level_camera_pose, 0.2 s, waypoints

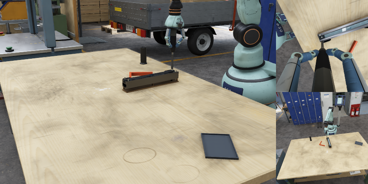R 179 296 1520, -2 100 1, -95 -2 31, 24, tips 0 -18 145, 18 10 146, -19 10 146. Base. Camera 489, 0 34 94, 100 1 0
R545574630498600501405498531024t500500500i500500500m500500500 B500500500

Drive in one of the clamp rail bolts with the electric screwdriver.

R545575630498600501405498531009t500527483i465481473m534482475
